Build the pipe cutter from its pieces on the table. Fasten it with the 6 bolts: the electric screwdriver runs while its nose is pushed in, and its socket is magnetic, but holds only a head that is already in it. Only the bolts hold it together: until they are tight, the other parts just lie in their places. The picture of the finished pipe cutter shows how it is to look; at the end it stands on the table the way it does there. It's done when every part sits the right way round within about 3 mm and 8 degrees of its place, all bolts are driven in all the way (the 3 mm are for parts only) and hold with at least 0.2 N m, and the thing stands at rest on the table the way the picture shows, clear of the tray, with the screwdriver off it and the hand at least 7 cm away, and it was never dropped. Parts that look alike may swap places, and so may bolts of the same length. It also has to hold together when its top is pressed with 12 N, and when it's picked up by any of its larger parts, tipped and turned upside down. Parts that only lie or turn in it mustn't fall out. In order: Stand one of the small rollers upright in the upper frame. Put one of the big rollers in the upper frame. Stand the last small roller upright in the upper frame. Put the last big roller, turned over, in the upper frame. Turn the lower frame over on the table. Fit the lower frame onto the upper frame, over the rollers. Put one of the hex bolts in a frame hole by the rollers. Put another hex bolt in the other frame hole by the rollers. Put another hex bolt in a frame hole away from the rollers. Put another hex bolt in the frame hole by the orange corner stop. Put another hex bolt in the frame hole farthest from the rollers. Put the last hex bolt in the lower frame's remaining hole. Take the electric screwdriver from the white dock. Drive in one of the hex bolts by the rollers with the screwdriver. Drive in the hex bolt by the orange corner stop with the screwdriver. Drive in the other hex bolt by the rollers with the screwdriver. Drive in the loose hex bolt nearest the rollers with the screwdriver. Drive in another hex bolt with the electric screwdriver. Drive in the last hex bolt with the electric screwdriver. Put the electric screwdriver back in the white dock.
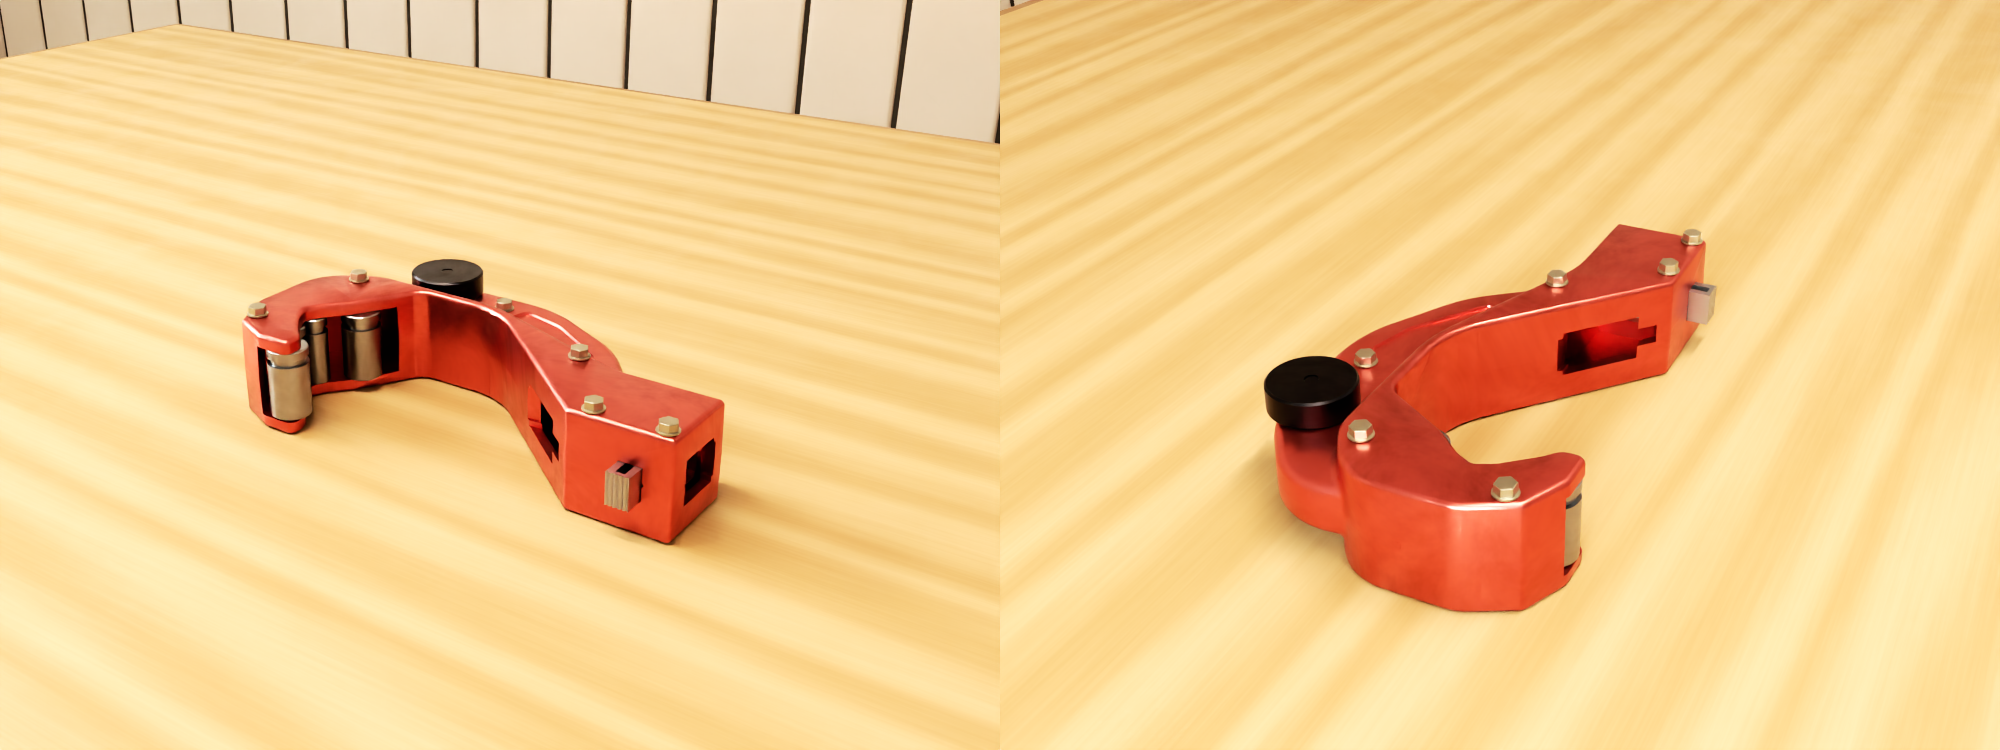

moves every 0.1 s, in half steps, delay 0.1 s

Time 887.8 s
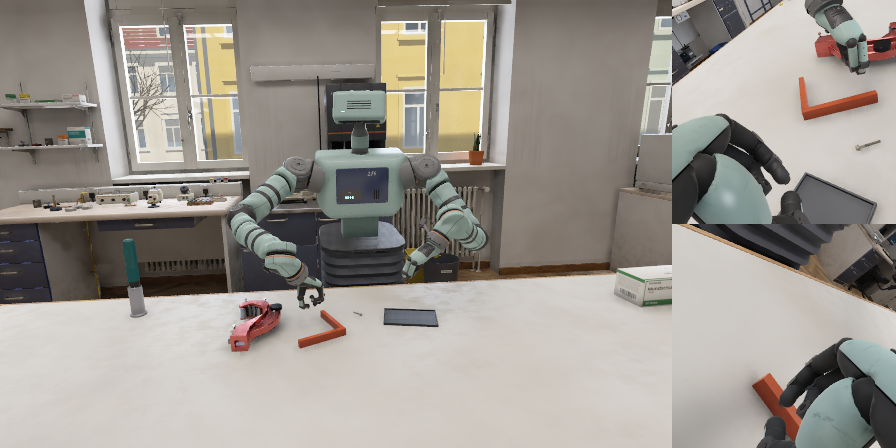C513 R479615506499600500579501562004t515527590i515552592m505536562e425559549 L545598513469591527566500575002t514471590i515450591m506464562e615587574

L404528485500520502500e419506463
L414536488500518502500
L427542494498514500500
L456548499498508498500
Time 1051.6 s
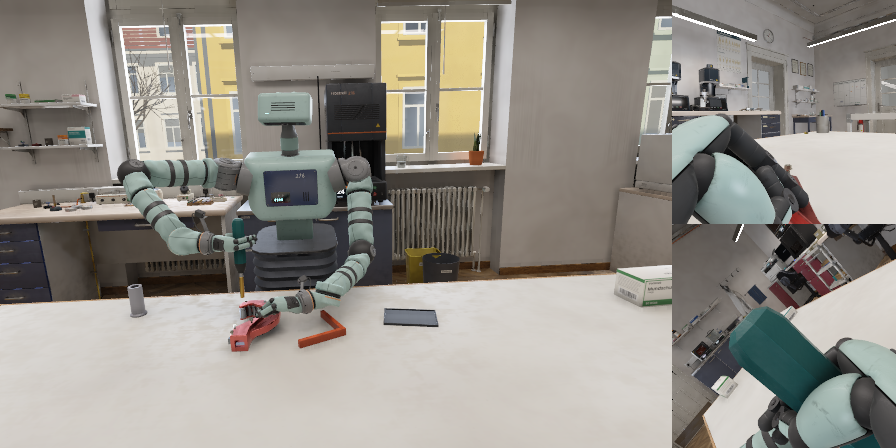C513 R439568520584502555554511417000t512543599i517532601m504532598e345522553 L443614492413550503532550580000t517463568i516467601m505463562e519597574

R508494425500502502500 Li501502498
R508496427500502504500 Li501502498
R521496431 Li500501499
R542494439 Li500501500
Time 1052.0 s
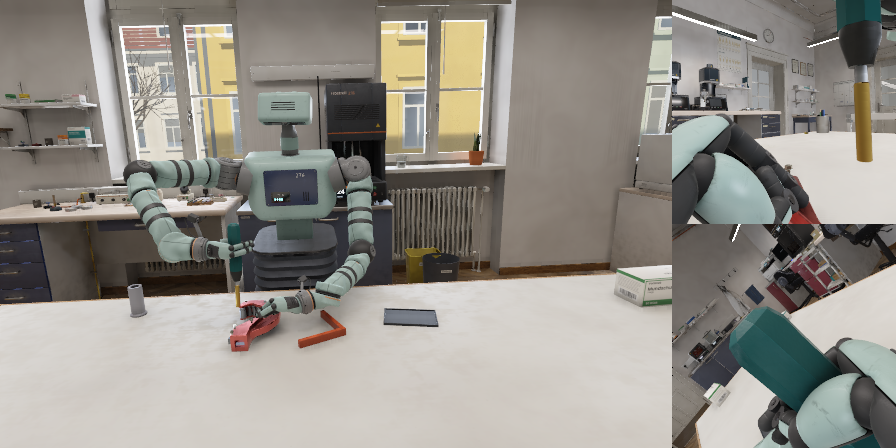C513 R441568503583502555554513417000t512543599i517532601m504532598e354522545 L443614492413550503532550580000t517463568i516467601m505463562e519597574

R551498452
R547504467
R530508481
R511506493 Li500500499
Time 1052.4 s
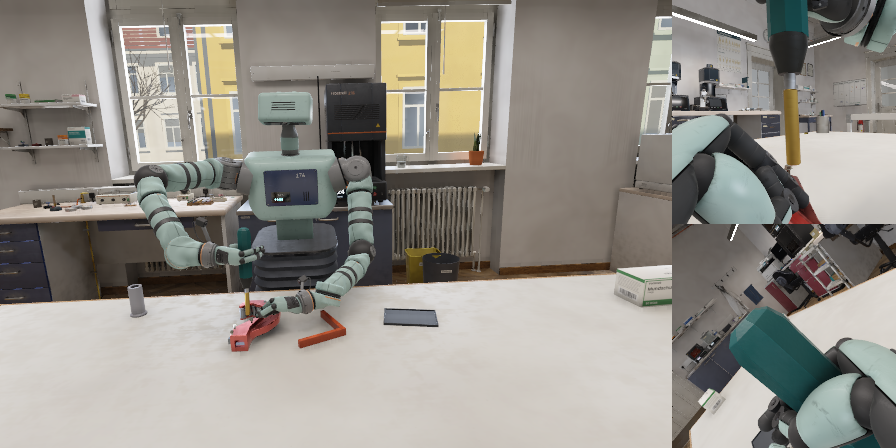C513 R450569493583502555555513417000t512543599i517532601m504532598e364526538 L443614492413550503532550580000t517463568i516467601m505463562e519597574

R502504500 Li499500500
Li499499500
hold
hold
hold
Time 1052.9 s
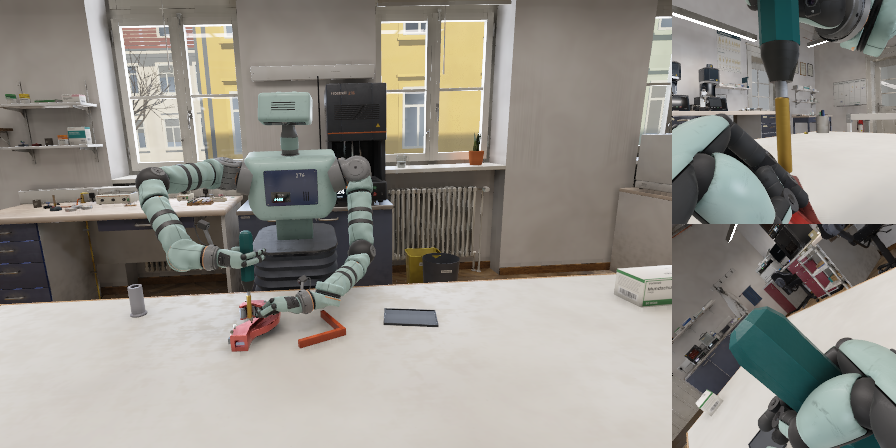C513 R451570493584502554554513417000t512543599i517532601m504532598e366527537 L443614492413550503532550580000t517463568i516467601m505463562e519597574

hold
R500496502498500502500
hold
Li499500500
Li500501500
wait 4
Li499500500
Li499499500
hold
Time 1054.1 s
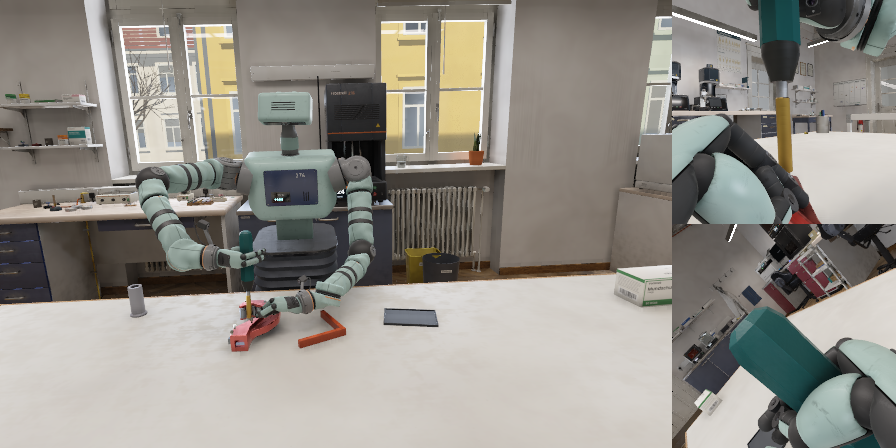C513 R451570493584503554554512417000t512543599i517532601m504532598e366527537 L443614492413550503532550580000t517463568i516467601m505463562e519597574

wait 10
R506496503 Li499500500
R511496505
R508496503 Li500501500
R502498502
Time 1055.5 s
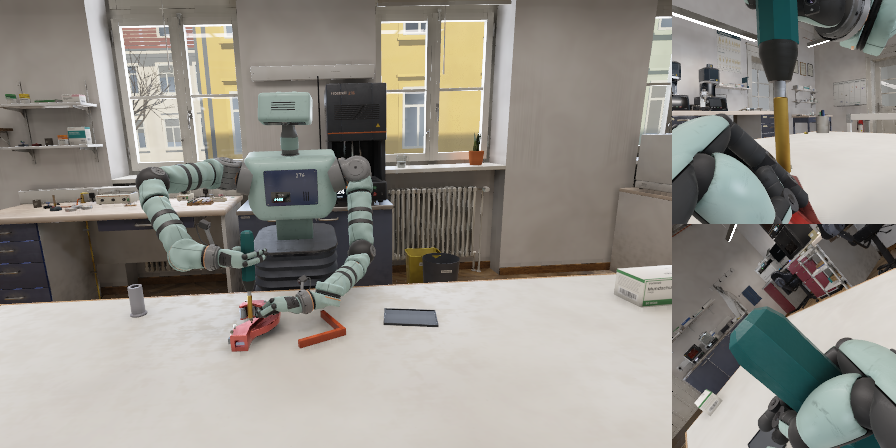C513 R452570493584503554554513417000t512543599i517532601m504532598e366527537 L443614492413550503532550580000t517463568i516467601m505463562e519597574

R500498502
hold
hold
Li499499500
hold
hold
Li499499500
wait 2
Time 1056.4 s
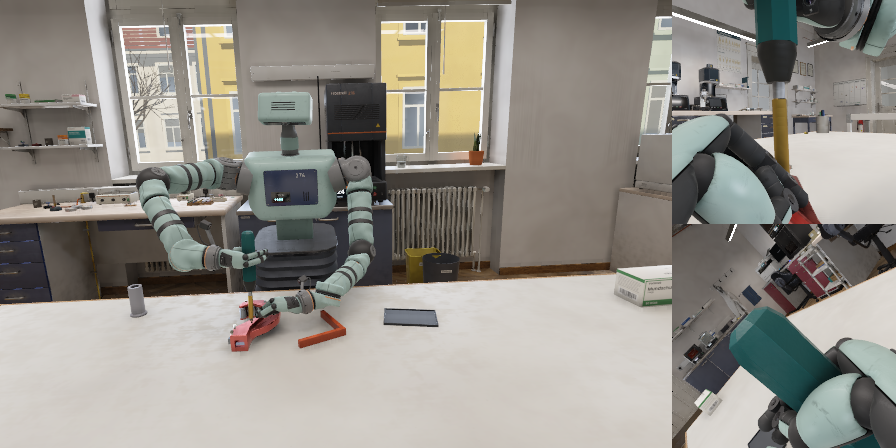C513 R452571493584503554554512417000t512543599i517532601m504532598e366527537 L443614492413550503532550580000t517463568i516467601m505463562e519597574

hold
hold
Li500501500
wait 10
R502498502
R502502502
R500502502
R500502504
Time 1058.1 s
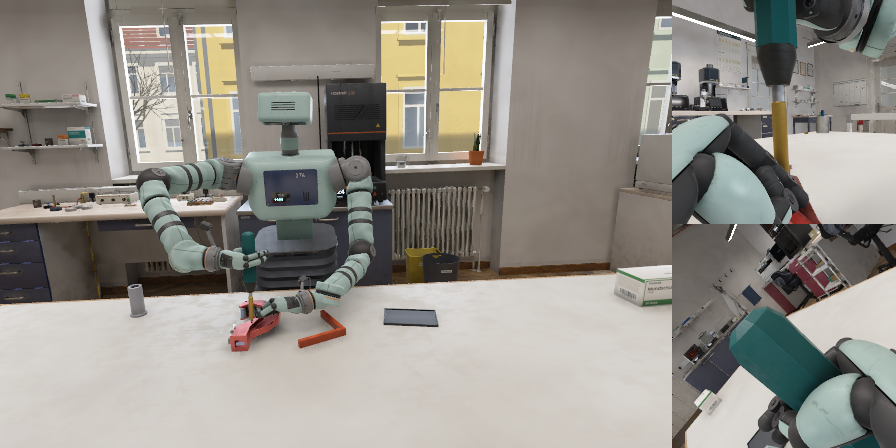C513 R452571493584503555554513417000t512543599i517532601m504532598e366528537 L443614492413550503532550580000t517463568i516467601m505463562e519597574

R500502504 Li499500500
R500504502
R500506502 Li499500500
R502508500
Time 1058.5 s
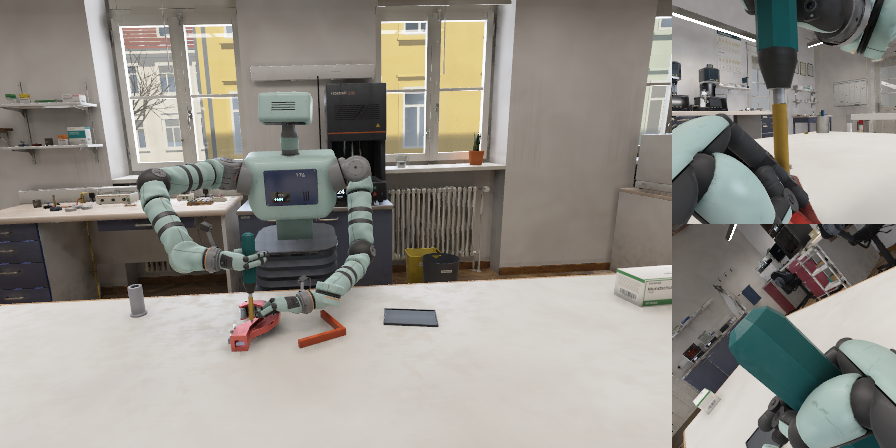C513 R452572493584504554554512417000t512543599i517532601m504532598e366528537 L443614492413550503532550580000t517463568i516467602m505463562e519597574

R502508500
R502510500 Li499500500
hold
R502506502 Li499499500
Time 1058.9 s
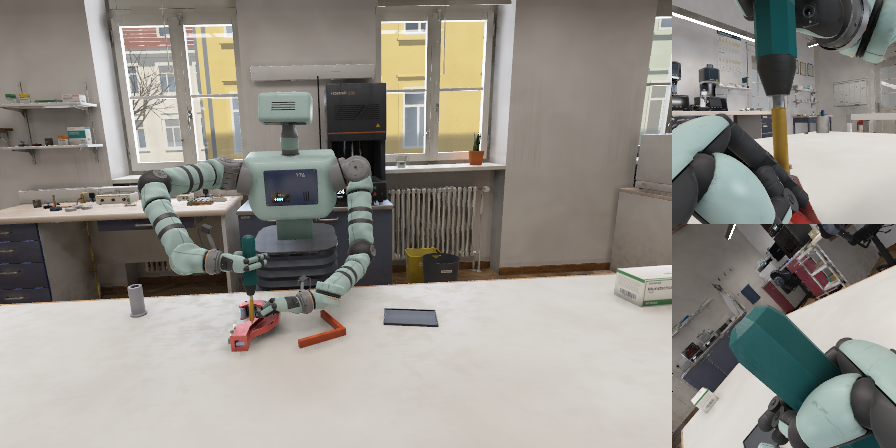C513 R452574493584504555554512417000t512543599i517532601m504532598e367529537 L443614492413550503532550580000t517463568i516467602m505463562e518597574

hold
hold
R500504502
hold
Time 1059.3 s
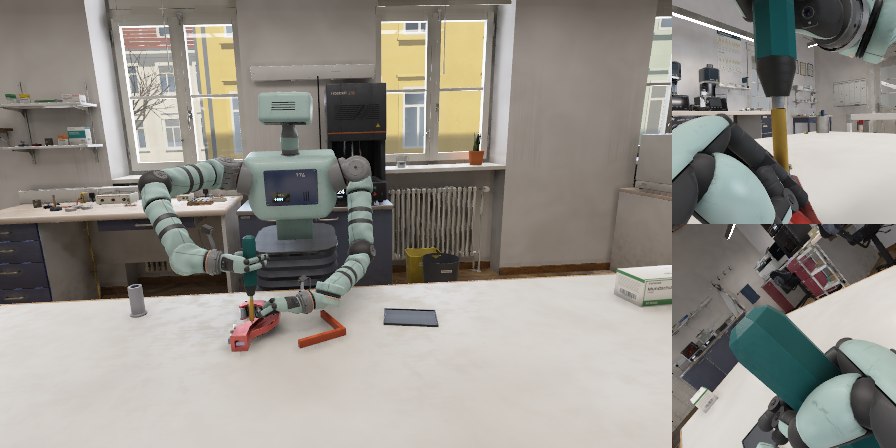C513 R452574493584504554554512416000t512543599i517532601m504532598e367530537 L443614492413550503532550580000t517463568i516466601m505463562e518597574

hold
R500504502 Li500501500
hold
R500506504
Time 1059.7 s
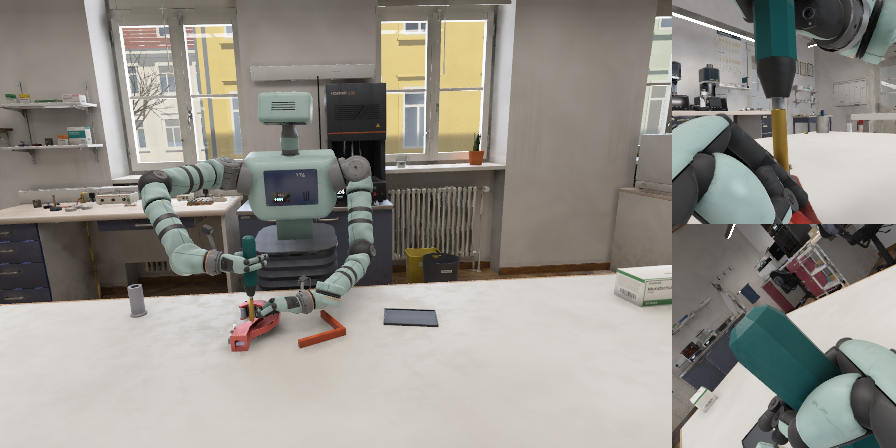C513 R452574493584505554554512416000t512543599i517532601m504532598e367530537 L443614492413550503532550580000t517463568i516466601m505463562e518597574

hold
hold
hold
hold
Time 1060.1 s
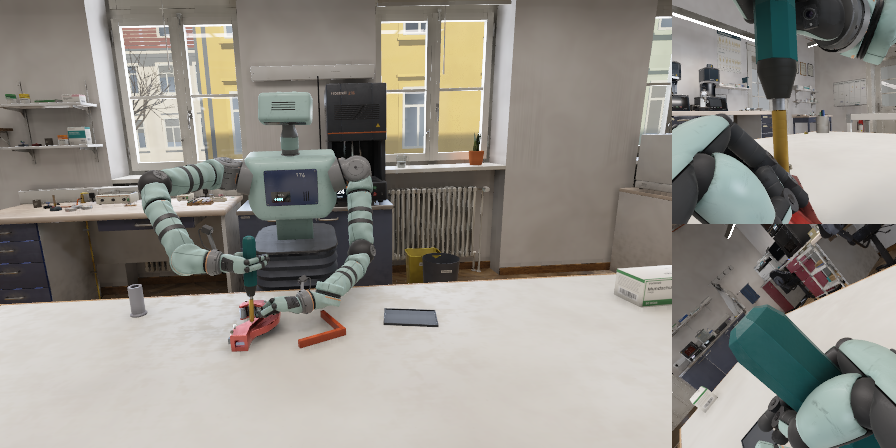C513 R452574493584505554554512416000t512543599i517532601m504532598e367530537 L444614492413550503532550580000t517463568i516467602m505463562e518597574

hold
R500504502 Li500499500
hold
R500504502 Li499499500
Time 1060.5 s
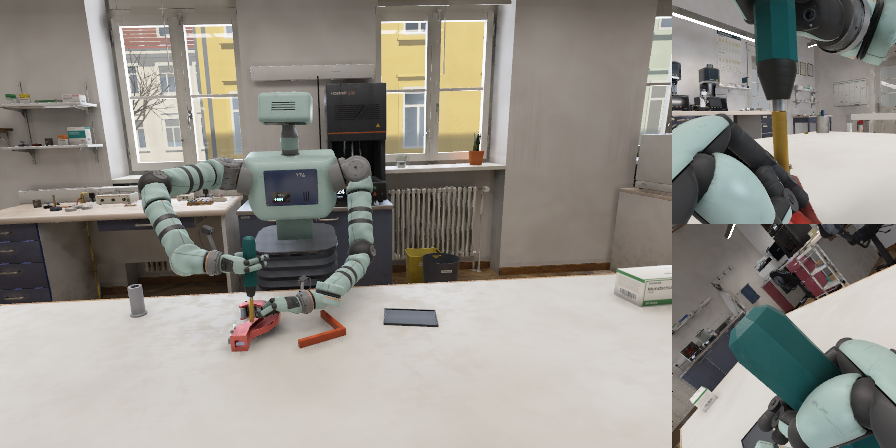C513 R452574493584505554554512416000t512543599i517532601m504532598e367530537 L443614492413550503532550580000t517463568i516467601m505463562e518597574

hold
R500504502
R500506502
Li500501500
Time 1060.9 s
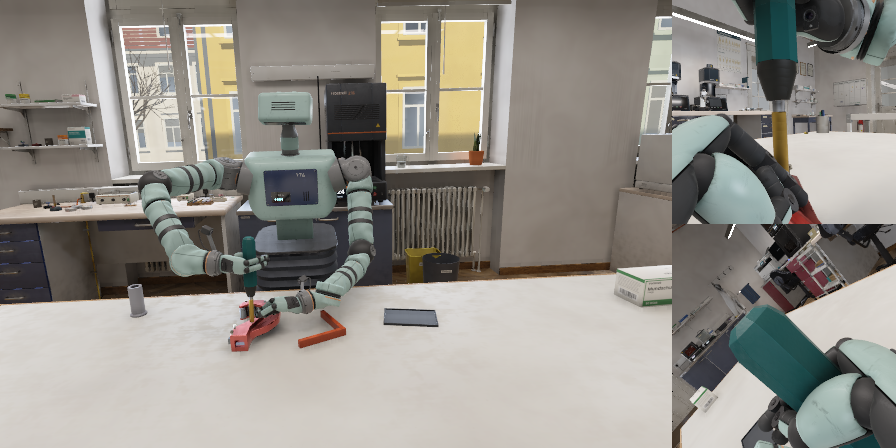C513 R452575493584504554554512416000t512543599i517532601m504532598e367530537 L443614492413550503532550580000t517463568i516466601m505463562e518597574

hold
hold
R502504502
hold
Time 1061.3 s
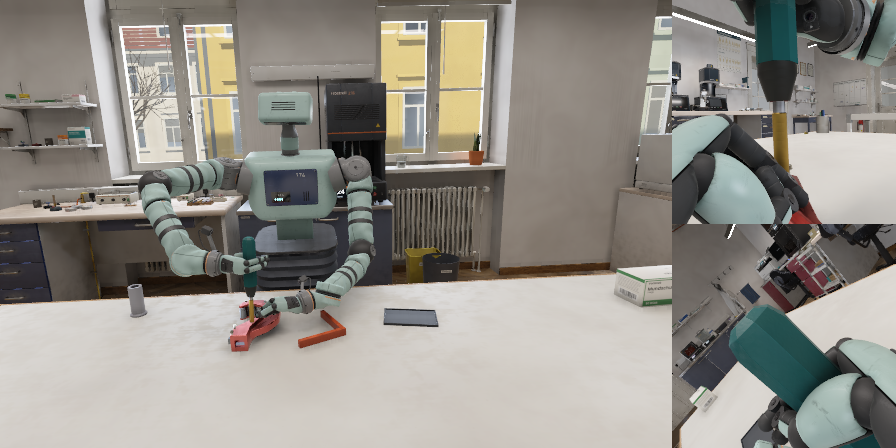C513 R452575493584505554554512416000t512543599i517532601m504532598e367530537 L443614492413550503532550580000t517463568i516467602m505463562e518597574

R500506502
hold
hold
R500506502 Li499500500
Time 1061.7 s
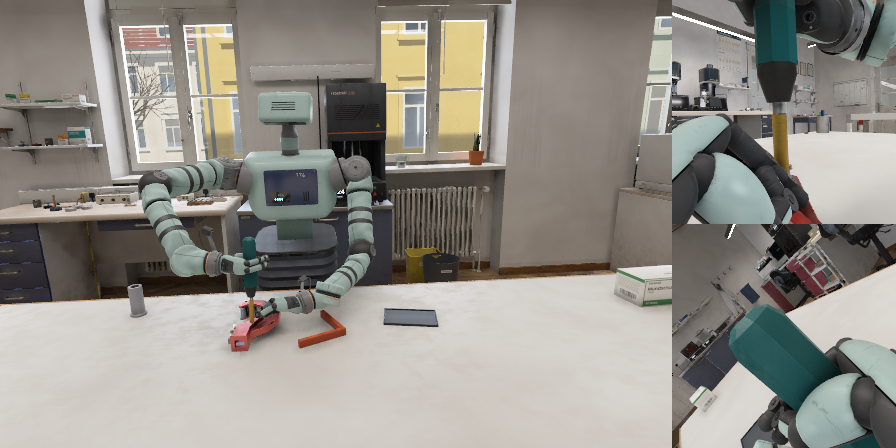C513 R452575493584505554554512416000t512543599i517532601m504532598e367530537 L444614492413550503532550580000t517463568i516467602m505463562e518597574

hold
R500508502 Li500499500
hold
R500496500500500500500 L500498500i499499500
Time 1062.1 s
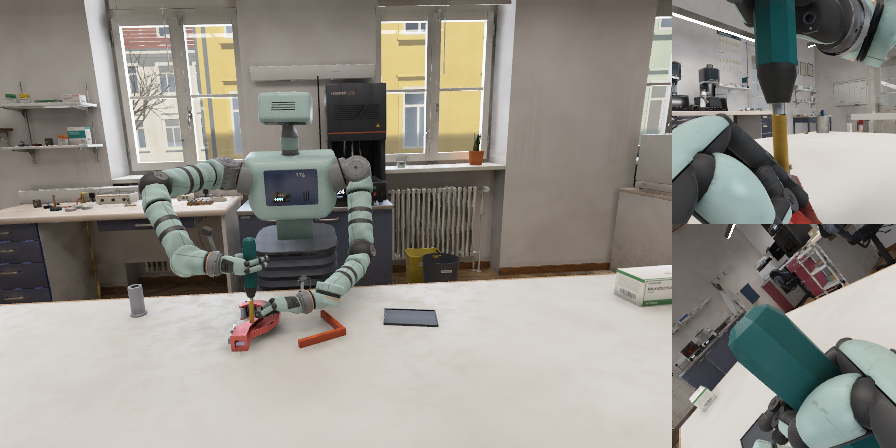C513 R452575493584505554554512416000t512543599i517532601m504532598e367530537 L444614492413550503532550580000t517463568i516466602m505463562e518597574

R500496500
hold
hold
R500500504502500498500 Li499500500
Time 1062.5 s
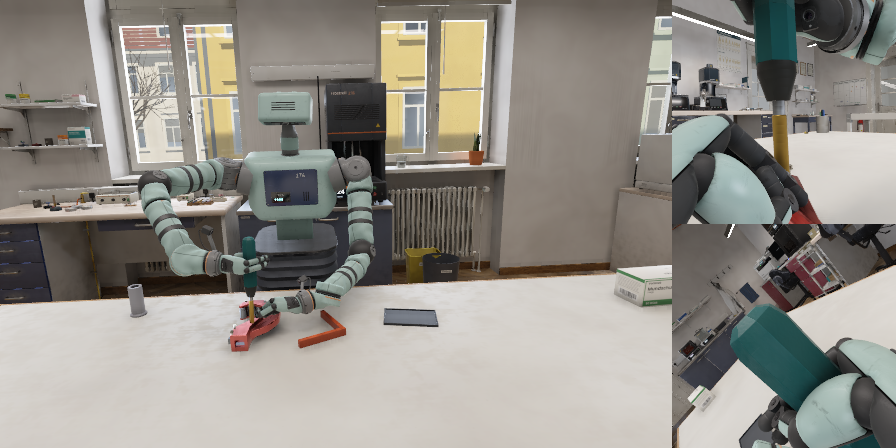C513 R452575493584506554554512416000t512543599i517532601m504532598e367530537 L443614492413550503532550580000t517463568i516466601m505463562e519597574

Li500501500
hold
hold
hold
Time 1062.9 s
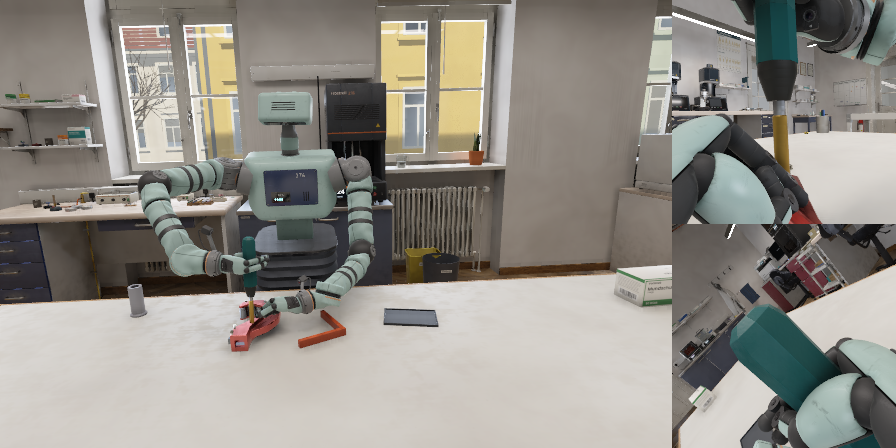C513 R452575493584505554554512416000t512543599i517532601m504532598e367530537 L443614492413550503532550580000t517463568i516466602m505463562e519597574

hold
hold
hold
hold
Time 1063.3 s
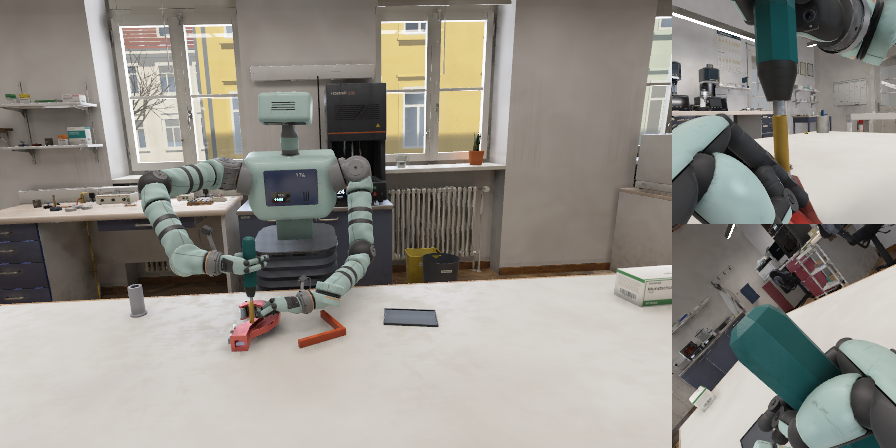C513 R452575493584505554554512416000t512543599i517532601m504532598e367530537 L443614492413550503532550580000t517463568i516466602m505463562e519597574

Li499500500
Li500499500
hold
R502502504502500498500
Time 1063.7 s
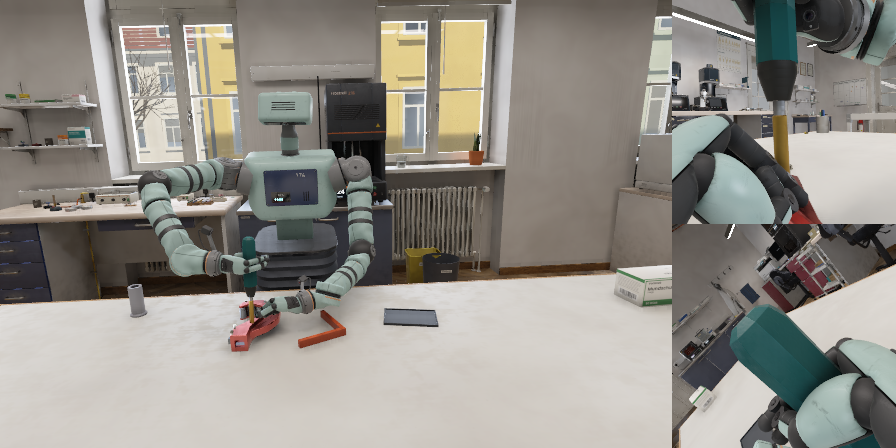C513 R452575493584505554554512416000t512543599i517532601m504532598e367530537 L443614492413550503532550580000t517463568i516466602m505463562e519597574

R502504502
R500504502502500498500
R500506502t503516491
Li500501500
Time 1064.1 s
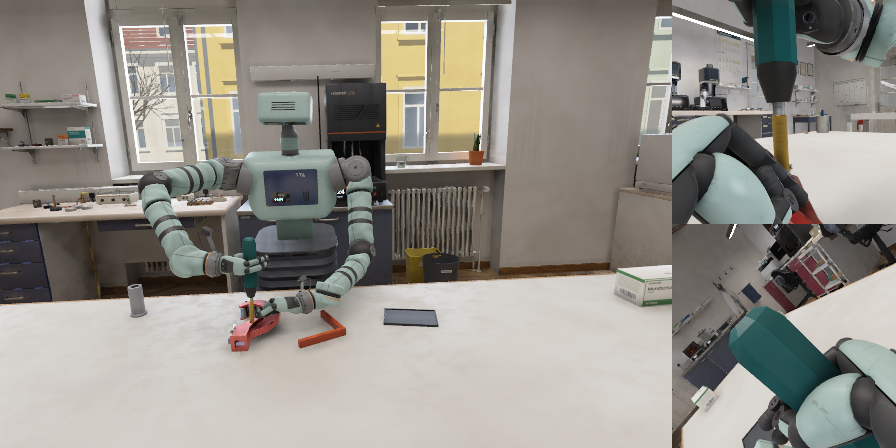C513 R452575493583504555554512417000t512544599i517533601m504532598e367531537 L443614492413550503532550580000t517463568i516466602m505463562e519597574

hold
R500504502
Li500501499
Li500501499
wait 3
Li500502499
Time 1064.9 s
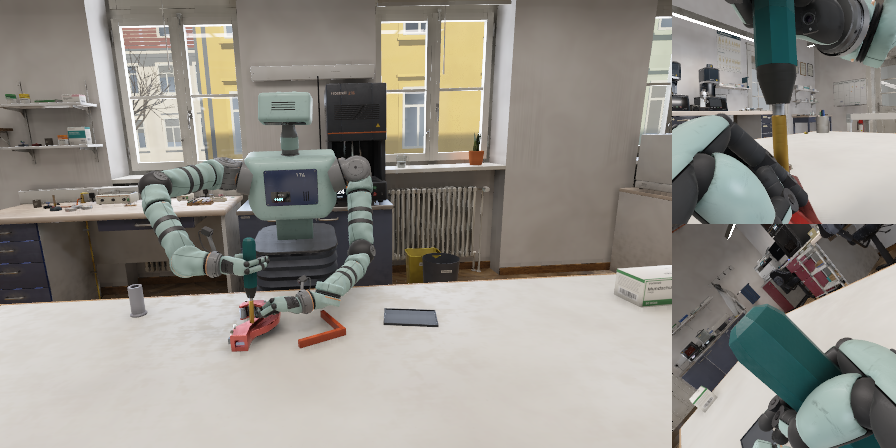C513 R452575493584505554554512416000t512544599i517533601m504532598e367531537 L443614492413550503532550580000t517463568i516466602m505463562e518597574

hold
Li500503499
hold
hold
hold
hold
hold
Li500502499
Li500501499
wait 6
Rt503516492i498485490 Li500502499
hold
hold
hold
Li500503499
hold
hold
hold
hold
Li500502499
Li500501499
hold
Li500500499
hold
hold
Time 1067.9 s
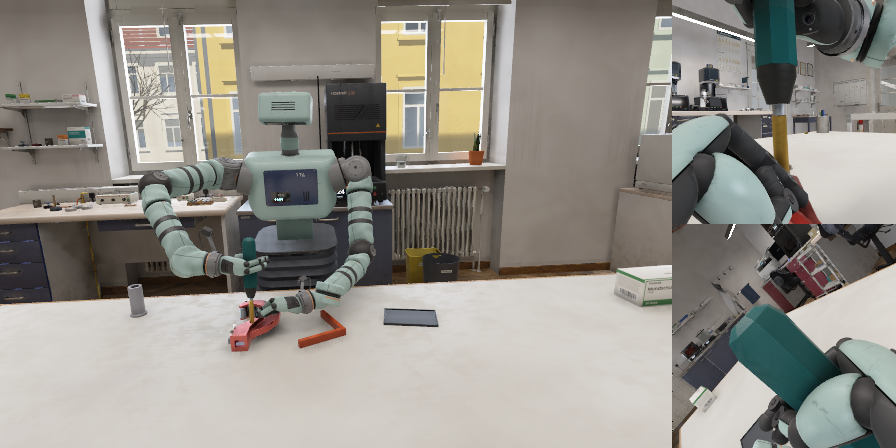C513 R452575493584505554554512416000t512544599i517533601m504532598e367531537 L443614492413550503532550580000t517463568i516466601m505463562e518597574

Li500501500
hold
hold
Li500502499
Rt503516491
hold
hold
Li500502499
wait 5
Li501503499
hold
hold
Li499498501
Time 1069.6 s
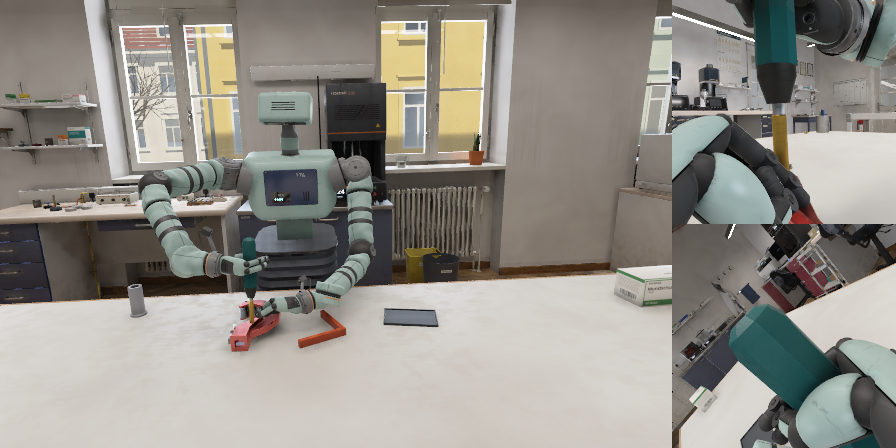C513 R452575493584505554554512416000t512544599i517532601m504532598e367531537 L443614492413550503532550580000t517463568i517468601m505463562e518597574

Li498494503
hold
Li498495502
R500498504 Li499497501
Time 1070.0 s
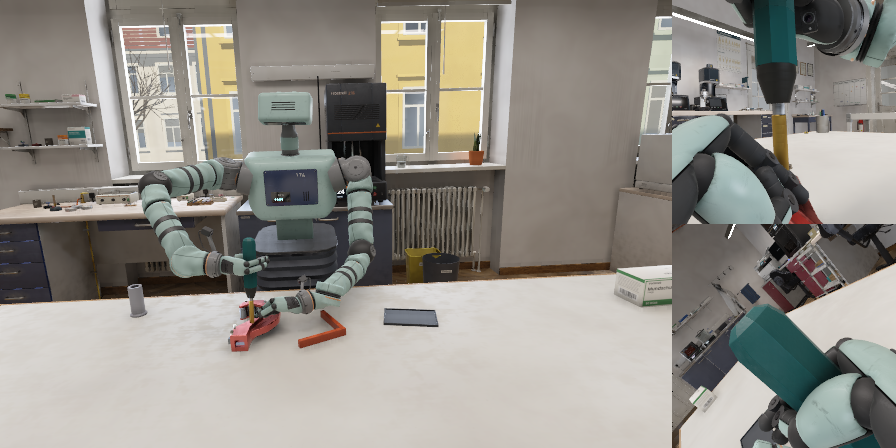C513 R452575493584505554554512416000t512544599i517532601m504532598e367531537 L443614492413550503532550580000t517463568i516463604m505463562e518597574

R499490506t503516492
R500478504
R504468500
R493464489
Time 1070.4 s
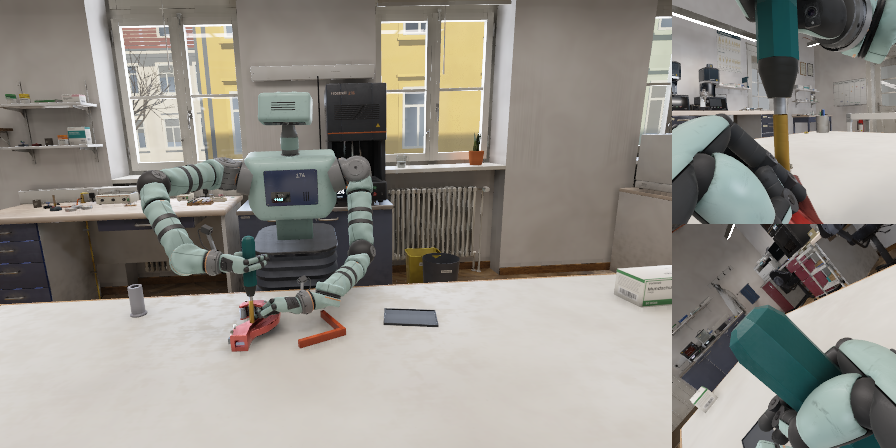C513 R452574493584504554554512417000t512544599i517532601m504532598e366529537 L443614492413550503532550580000t517463568i515461604m505463562e519597574

R471472477500500498500
R457484470
R455498471498500498500
R468506481498500498500
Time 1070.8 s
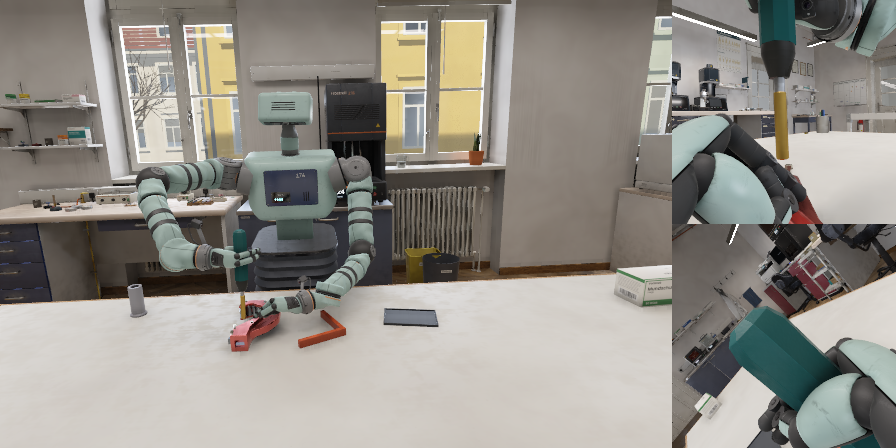C513 R446569488584502554554512417000t512544599i517532601m504532598e366527537 L443614492413550503532550580000t517463568i515461604m505463562e519597574

R487506495
R500502502
hold
R502496504 L502496504
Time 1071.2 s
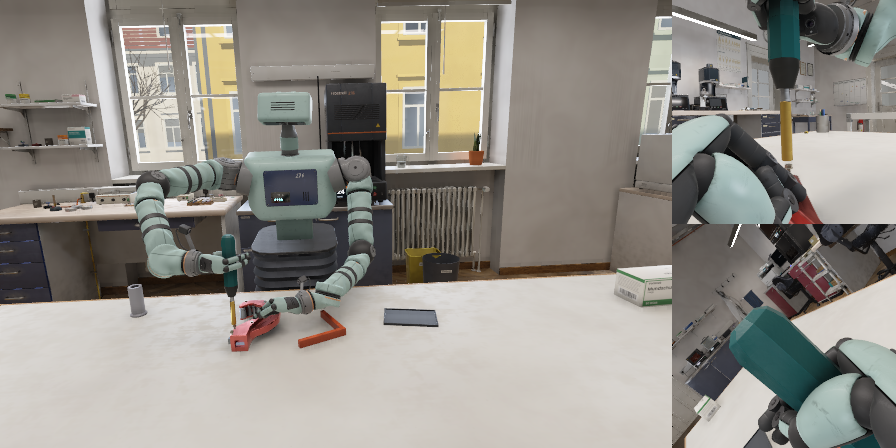C513 R442571485584501554554511417000t512543599i517532601m504532598e366530537 L443614492413550503532550580000t517463568i515461604m505463562e519597574

hold
hold
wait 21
R503496506
R503496508
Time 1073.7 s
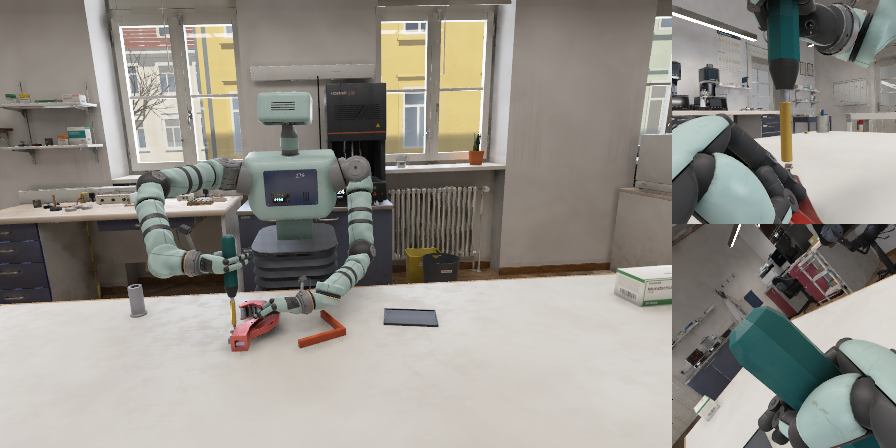C513 R442571485584501554554511417000t512543599i517532601m504532598e366530537 L443614492413550503532550580000t517463568i515461604m505463562e519597574

hold
hold
hold
hold
hold
hold
hold
hold
hold
hold
Rt503516491
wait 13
R502496504
R502498504
R500500504
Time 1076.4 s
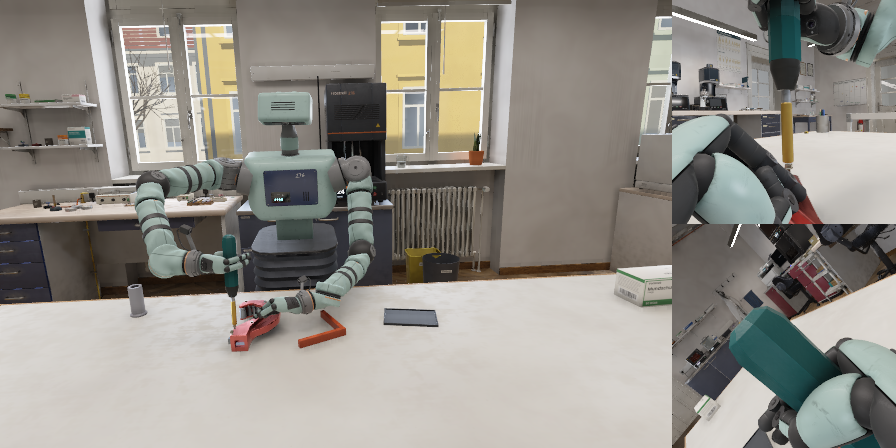C513 R442571486584501554554511417000t512544599i517532601m504532598e366530537 L443614492413550503532550580000t517463568i515461604m505463562e519597574

R500502504
R500502504
R500502504
R500504502
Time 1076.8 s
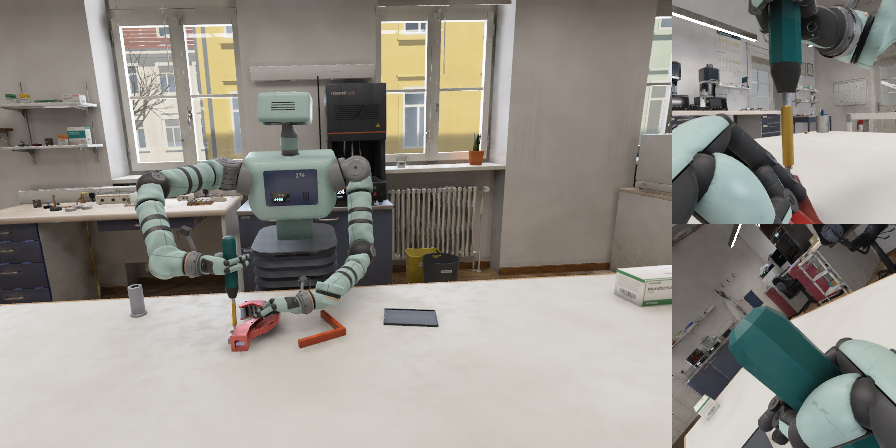C513 R442572486584502554554511416000t512544599i517532601m504532598e366531537 L443614492413550503532550580000t517463568i515461604m505463562e519597574

R502508502
R502508502
hold
R502504502
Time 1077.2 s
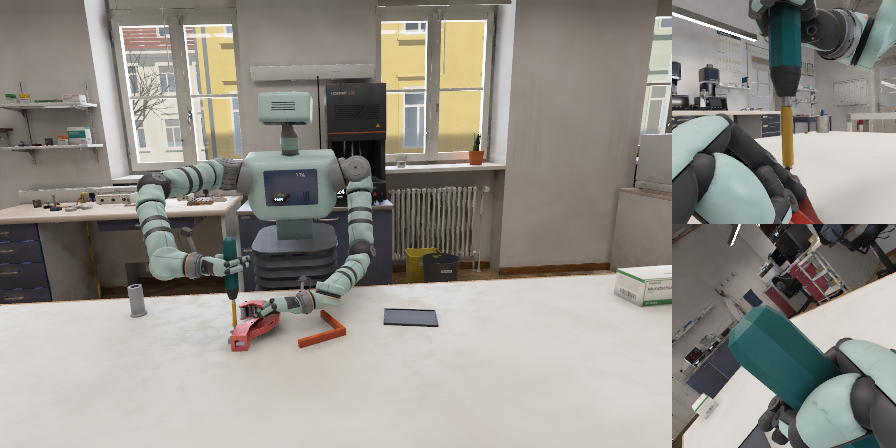C513 R442573486584502554554511416000t512544599i517532601m504532598e366531537 L443614492413550503532550580000t517463568i515461604m505463562e519597574

hold
hold
R500502504
hold
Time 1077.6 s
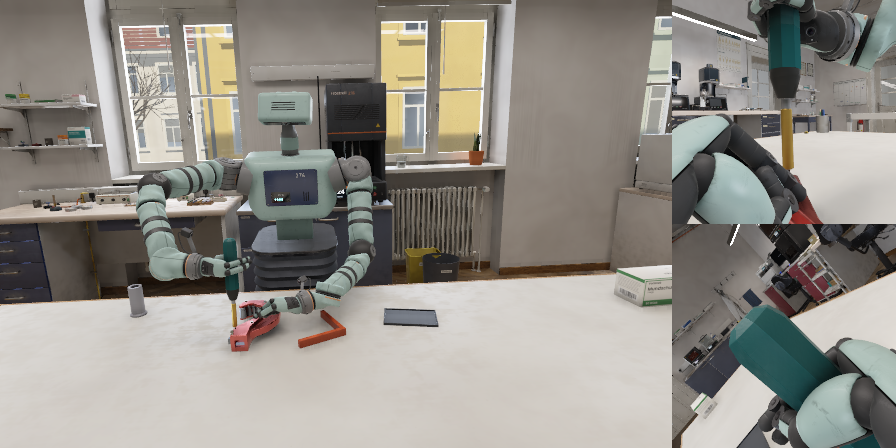C513 R442573486584503554554511416000t512544599i517532601m504532598e367531537 L443614492413550503532550580000t517463568i515461604m505463562e519597574

R500502504
R500502504
hold
hold
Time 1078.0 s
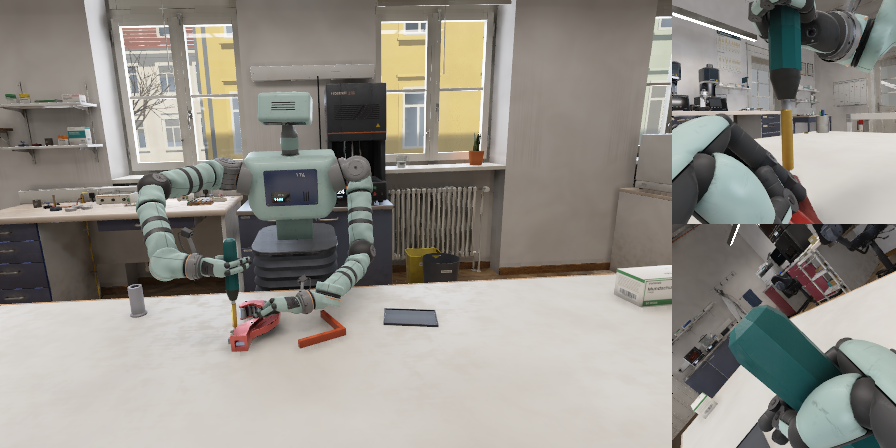C513 R442573486584503554554511416000t512544599i517532601m504532598e366532537 L443614492413550503532550580000t517463568i515461604m505463562e519597574

R500502504
hold
R500504502
hold
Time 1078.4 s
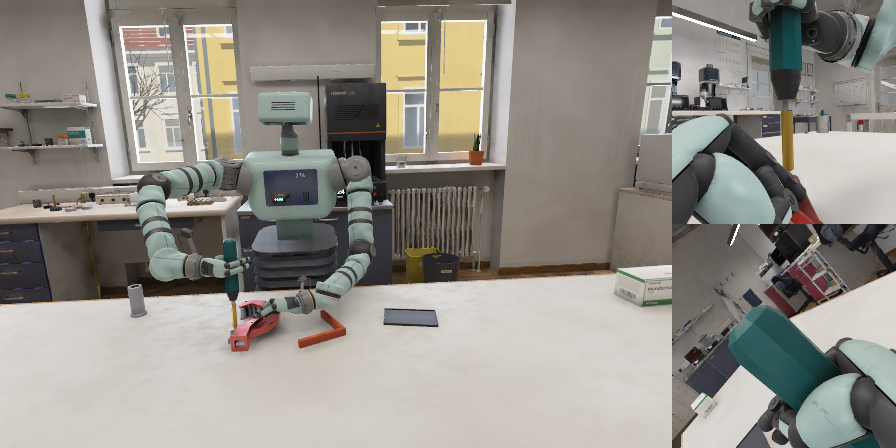C513 R442574486584503554554511416000t512544599i517532601m504532598e366532537 L443614492413550503532550580000t517463568i515461604m505463562e519597574

hold
R502504504
R500504502
R500504502
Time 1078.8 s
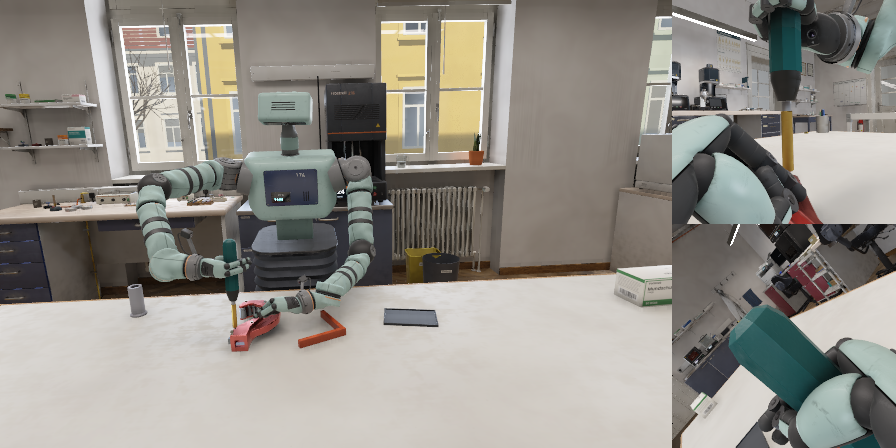C513 R442574486584503554554511416000t512544599i517532601m504532598e367532537 L443614492413550503532550580000t517463568i515461604m505463562e519597574

hold
R502504504
R502504504
hold
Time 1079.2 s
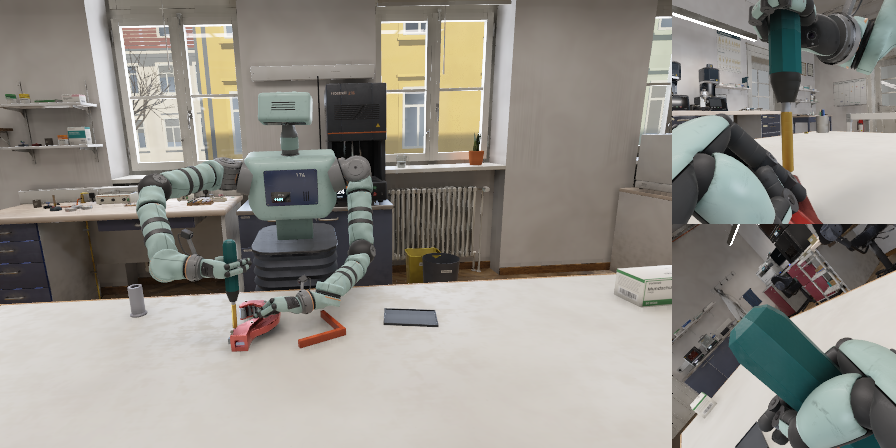C513 R442574486584503554554511416000t512544599i517532601m504532598e367532537 L443614492413550503532550580000t517463568i515461604m505463562e519597574

R500504502
R500506502
hold
hold
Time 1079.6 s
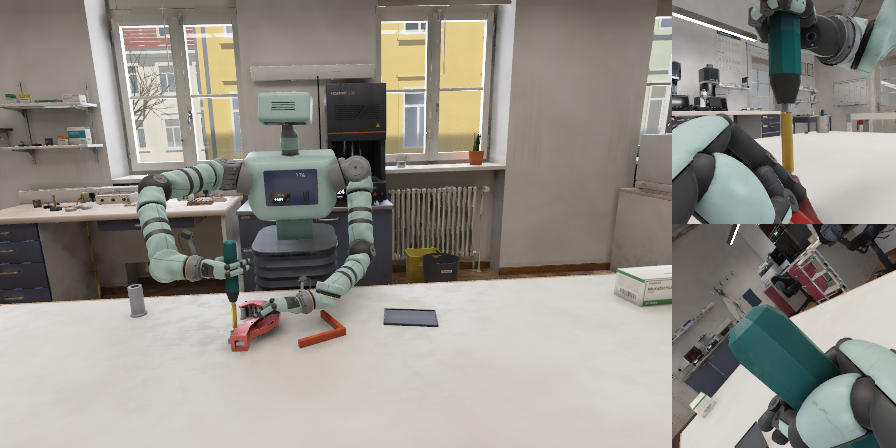C513 R442575486584503554554511416000t512544599i517532601m504532598e367533537 L443614492413550503532550580000t517463568i515461604m505463562e519597574

R502504502
hold
Rt503516492
R500504502
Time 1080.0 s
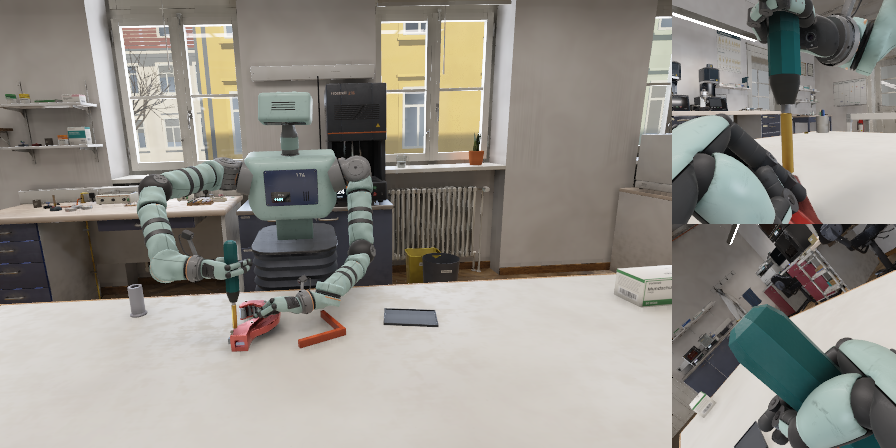C513 R442575486584503554554511416000t512544599i517532601m504532598e367533537 L443614492413550503532550580000t517463568i515461604m505463562e519597574

hold
hold
R500504504
hold
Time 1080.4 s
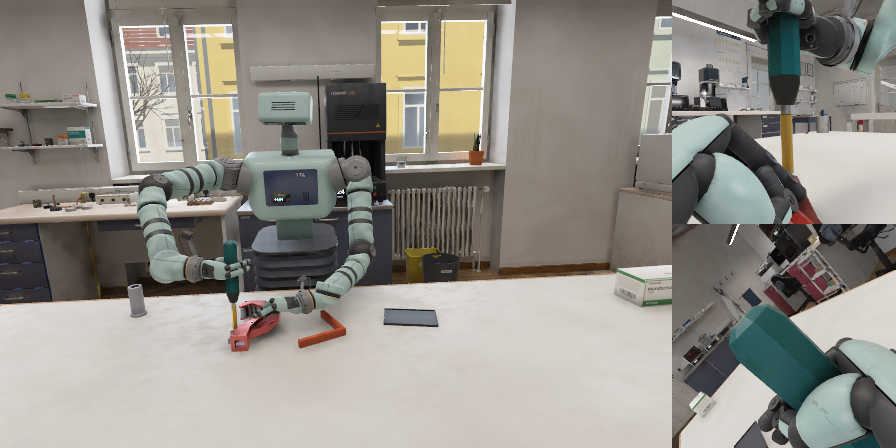C513 R442575486584503554554511416000t512544599i517532601m504532598e367533537 L443614492413550503532550580000t517463568i515461604m505463562e519597574

R500504504
hold
hold
hold
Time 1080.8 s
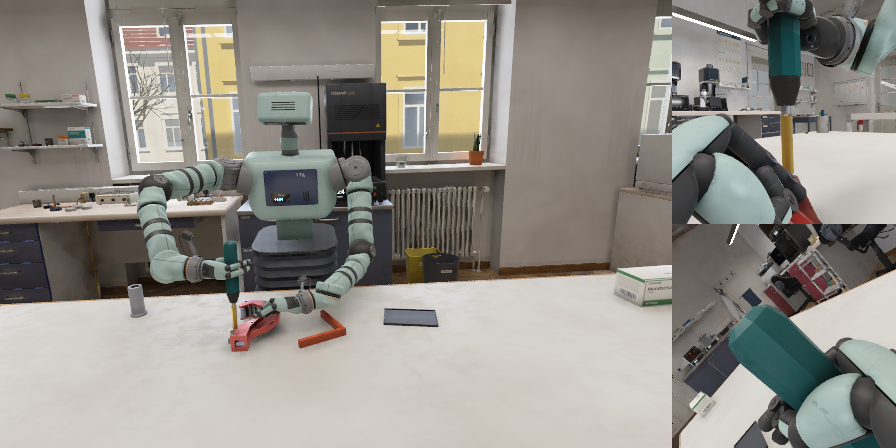C513 R442575486584503554554511416000t512544599i517532601m504532598e367533537 L443614492413550503532550580000t517463568i515461604m505463562e519597574

hold
hold
hold
hold
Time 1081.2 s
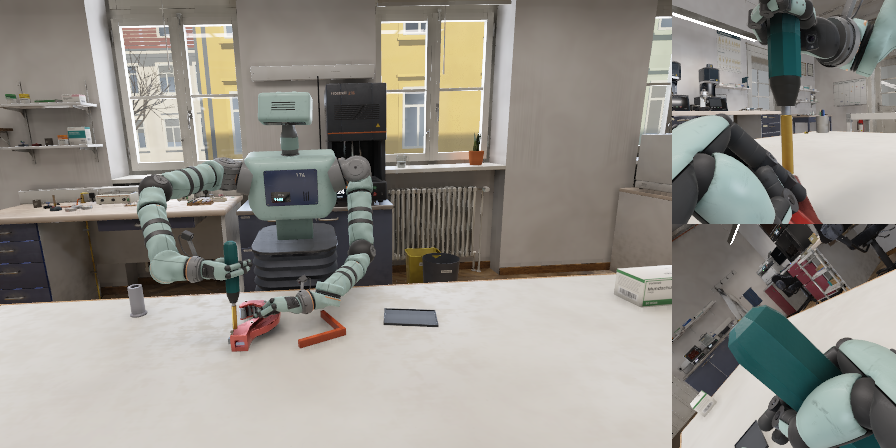C513 R442575486584503555554511417000t512544599i517532601m504532598e367533537 L443614492413550503532550580000t517463568i515461604m505463562e519597574

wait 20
Rt503516491
hold
hold
Ri498486491
hold
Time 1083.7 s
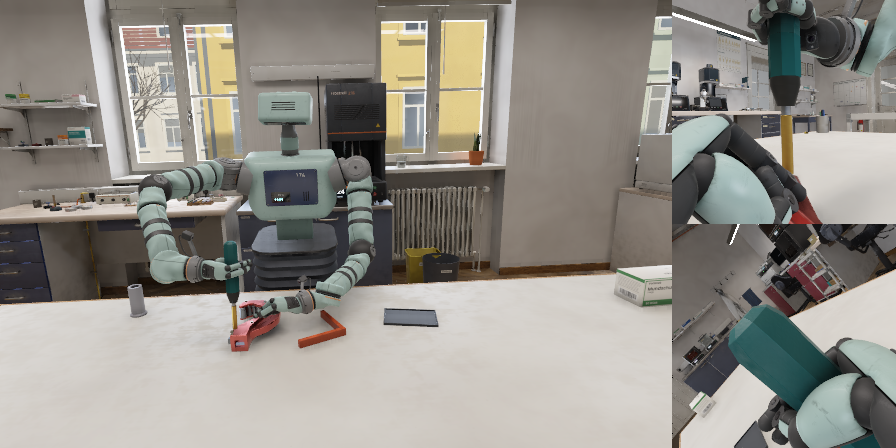C513 R442575486584503554554511416000t512544599i517532601m504532598e367533537 L443614492413550503532550580000t517463568i515461604m505463562e519597574

hold
hold
hold
hold
hold
hold
hold
hold
hold
hold
hold
hold
hold
hold
hold
Rt503516492
hold
hold
hold
hold
hold
hold
hold
hold
hold
hold
hold
hold
hold
hold
hold
hold
hold
Ri498485490
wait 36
L500500502
L500504502
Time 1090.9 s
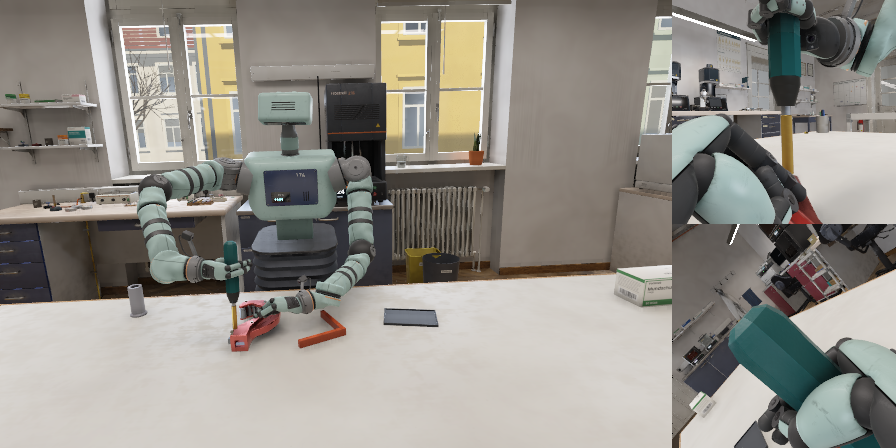C513 R442575486584503554554511416000t512543599i517532601m504532598e367533537 L443614492413550503532550580000t517463568i515461604m505463562e519597574

hold
L500502500
L500502500i499499500
hold
